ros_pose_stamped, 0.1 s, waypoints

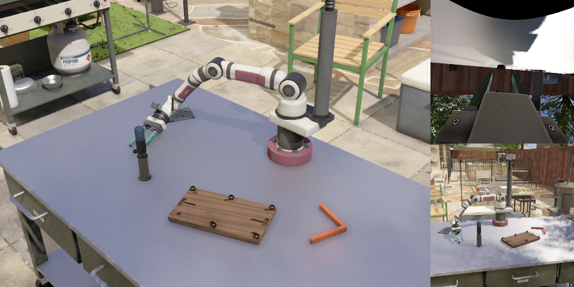R 395 -439 30, 92 17 -36, -18 98 0, 44. Camera 1370 1070 1114, -58 -63 -52, -72 69 -3
pose: {position: {x: 0.3947, y: -0.4390, z: 0.0296}, orientation: {x: -0.072, y: 0.820, z: 0.052, w: 0.565}}
gripper: {position: 0.0443}

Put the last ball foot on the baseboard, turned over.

pose: {position: {x: 0.3950, y: -0.4385, z: 0.0299}, orientation: {x: -0.071, y: 0.821, z: 0.051, w: 0.565}}
